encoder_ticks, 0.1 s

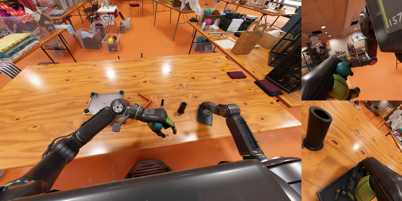R joints -10 36 14 105 38 -63 0, 413 -418 -4, 1 0 -100, 100 -2 1, 0, tips 18 40 104, 19 55 105, 6 45 63, -10 41 57, -22 41 52. L joints 36 23 -55 116 103 -58 -31, 232 -102 207, -47 -52 -71, 5 79 -61, 21, tips 15 -22 125, 15 -71 125, 6 -44 75, -9 -37 71, -22 -33 68. Torso joints 409. Base. Head -8 52. Camera 96 -11 611, 61 -8 -79, -14 -99 0
1935,2458,2202,3247,2479,1333,2045,0,18,40,104,19,55,105,6,45,63,-10,41,57,-22,41,52,2457,2304,1425,3371,3219,1393,1698,21,15,-22,125,15,-71,125,6,-44,75,-9,-37,71,-22,-33,68,409,0,0,2048,1959,2637

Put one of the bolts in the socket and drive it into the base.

1935,2456,2199,3242,2477,1333,2044,0,19,49,100,21,47,102,6,45,63,-10,42,56,-22,42,51,2460,2304,1424,3373,3216,1393,1700,20,16,-23,125,15,-71,125,5,-44,73,-10,-43,62,-21,-40,50,408,0,0,2048,1959,2637
